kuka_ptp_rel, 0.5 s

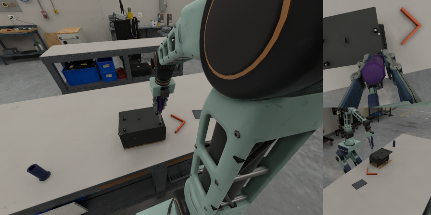R joints 3 0 -3 116 2 48 -7, 466 -39 284, 27 0 -96, 0 -100 0, 27. Torso joints 305. Base. Camera -1 108 691, 72 -25 -65, -32 -95 0

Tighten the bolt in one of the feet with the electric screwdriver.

PTP_REL {A1 0.01, A2 0.13, A3 -0.01, A4 0.04, A5 0.03, A6 -0.17, A7 -0.05}
GRIP(0.4)
